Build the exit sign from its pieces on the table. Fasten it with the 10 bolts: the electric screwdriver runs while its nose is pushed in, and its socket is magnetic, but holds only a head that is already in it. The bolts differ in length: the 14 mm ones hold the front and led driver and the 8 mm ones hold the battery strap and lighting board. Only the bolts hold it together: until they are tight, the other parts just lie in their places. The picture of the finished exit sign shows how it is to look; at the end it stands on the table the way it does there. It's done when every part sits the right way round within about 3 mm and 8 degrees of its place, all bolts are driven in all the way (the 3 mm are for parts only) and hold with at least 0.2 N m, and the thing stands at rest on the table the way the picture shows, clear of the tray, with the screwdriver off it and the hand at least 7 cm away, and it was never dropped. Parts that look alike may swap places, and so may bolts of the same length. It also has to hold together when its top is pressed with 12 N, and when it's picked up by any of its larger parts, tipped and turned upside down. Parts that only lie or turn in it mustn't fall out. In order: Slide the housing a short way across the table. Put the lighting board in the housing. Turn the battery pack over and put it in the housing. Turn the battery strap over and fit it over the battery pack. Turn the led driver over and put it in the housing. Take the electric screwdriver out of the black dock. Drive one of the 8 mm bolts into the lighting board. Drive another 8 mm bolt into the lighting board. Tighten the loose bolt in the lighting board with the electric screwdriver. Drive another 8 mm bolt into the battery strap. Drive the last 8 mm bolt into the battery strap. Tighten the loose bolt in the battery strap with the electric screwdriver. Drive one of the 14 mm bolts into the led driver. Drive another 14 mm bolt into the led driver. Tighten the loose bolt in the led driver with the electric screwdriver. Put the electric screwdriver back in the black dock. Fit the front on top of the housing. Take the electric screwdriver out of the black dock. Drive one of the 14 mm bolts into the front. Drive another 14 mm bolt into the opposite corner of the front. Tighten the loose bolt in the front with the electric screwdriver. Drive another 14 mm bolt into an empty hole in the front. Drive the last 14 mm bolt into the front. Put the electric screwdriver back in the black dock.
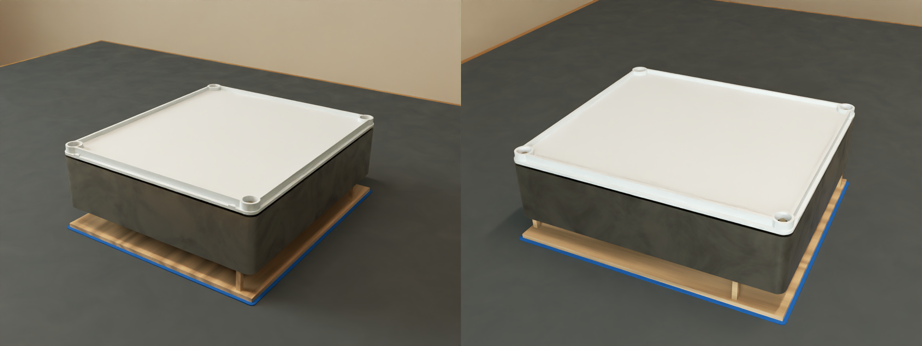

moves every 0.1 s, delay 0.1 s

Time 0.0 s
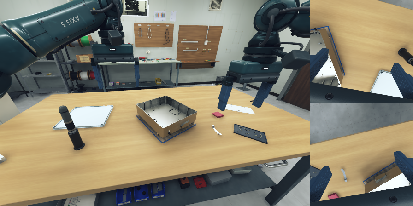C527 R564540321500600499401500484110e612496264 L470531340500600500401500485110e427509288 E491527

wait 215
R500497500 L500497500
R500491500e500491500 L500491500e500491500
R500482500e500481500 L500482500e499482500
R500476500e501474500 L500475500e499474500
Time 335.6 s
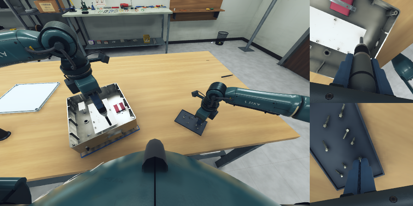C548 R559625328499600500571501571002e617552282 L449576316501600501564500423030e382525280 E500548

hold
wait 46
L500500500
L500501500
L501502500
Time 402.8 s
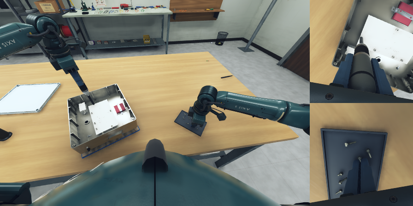C548 R551627324501600500469500405002e613559284 L415578351501600501564500423030e383531282 E500548

L503498502501500499500
L503499503
hold
hold
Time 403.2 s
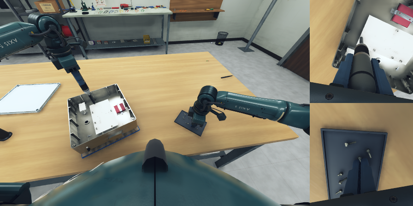C548 R550627324501600500469500405002e613559284 L416578352501600501564500423030e384531283 E500548

L500499500
hold
hold
hold
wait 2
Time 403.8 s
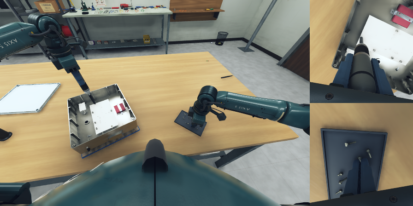C548 R550627324501600500469500405002e613559284 L416578352501600501564500423030e384531283 E500548

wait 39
L500499499
L500500499
hold
L500501500
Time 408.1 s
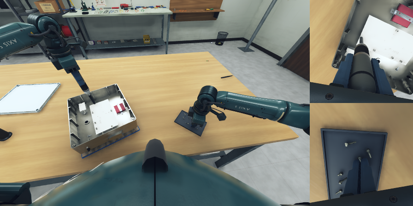C548 R551627324501600500469501405002e613559284 L416578351501600501564500423030e384531283 E500548

L500502500
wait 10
L500501500
L501503500
L501504500
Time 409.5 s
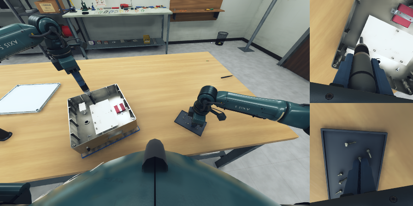C548 R550627324501600500469501405002e613559284 L416579351501600501564500423030e384531283 E500548

L501505501
L500505501
hold
L500505500
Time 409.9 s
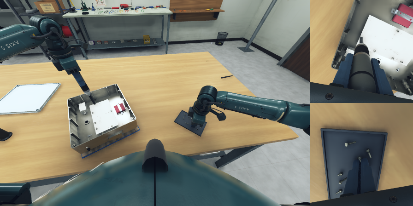C548 R550627324501600500469501405002e613559284 L416579351501600501564500423030e384531283 E500548

hold
hold
L501505500
hold
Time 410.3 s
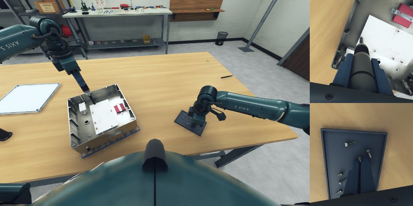C548 R550627324501600500469501405002e613559284 L416579351501600501564500423030e384531283 E500548

hold
hold
hold
L500505501
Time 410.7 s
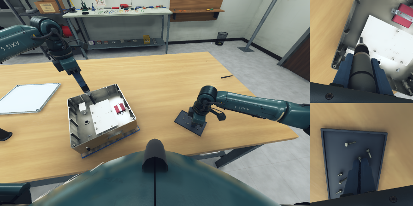C548 R550627324501600500469501405002e613559284 L416580351501600501564501423030e384531283 E500548

hold
hold
L500505500
hold
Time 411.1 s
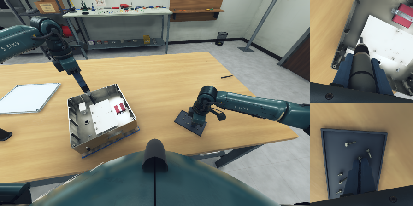C548 R550627324501600501469501405002e613559284 L416580351501600501564500423030e384531283 E500548

hold
L500505501
hold
hold
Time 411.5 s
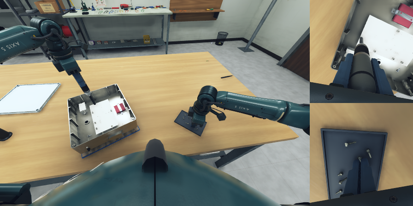C548 R550627324501600501469501405002e613559284 L416580352501600501564500423030e384532283 E500548

hold
hold
hold
hold
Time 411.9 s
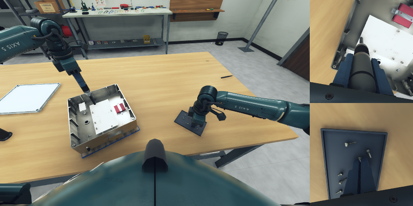C548 R550627324501600501469501405002e613559284 L416580352501600501564500423030e384532283 E500548

hold
hold
hold
hold
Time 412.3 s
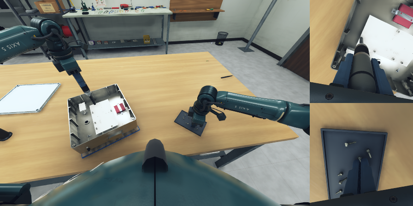C548 R550627324501600500469501405002e613559284 L416580352501600501565500424030e384532283 E500548

hold
hold
hold
hold
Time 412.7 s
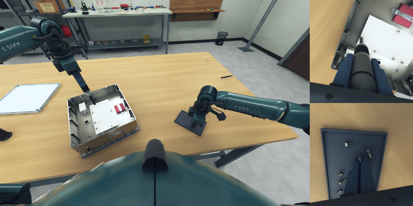C548 R550627324501600500469501405002e613559284 L416580352501600501564500423030e384532283 E500548

hold
hold
hold
hold
